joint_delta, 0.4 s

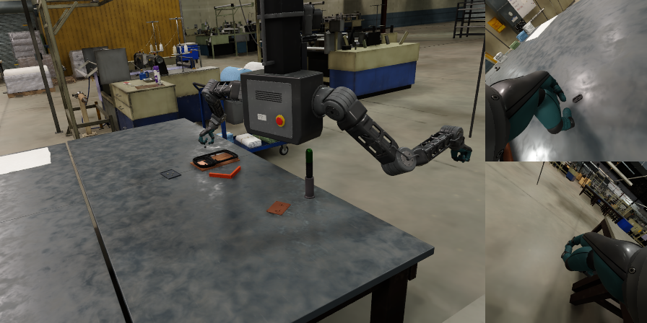R joints 24 33 -2 74 28 -58 5, 647 -493 65, 8 -2 -100, 98 -20 8, 0, tips 33 78 94, 28 110 122, 6 40 64, -10 38 59. L joints 70 89 -119 58 78 -61 118, 186 867 24, 0 0 -100, 72 -69 0, 8, tips 18 -30 106, 18 -63 108, 6 -44 74, -10 -40 66. Torso joints 341. Base. Camera -1118 -1025 772, 60 71 -36, 74 -67 -8

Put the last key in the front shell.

Rt500500500i500500500m500500500r500501500 L478473490434557514469499t500500500i500500500m500500500r500500500 B500500500
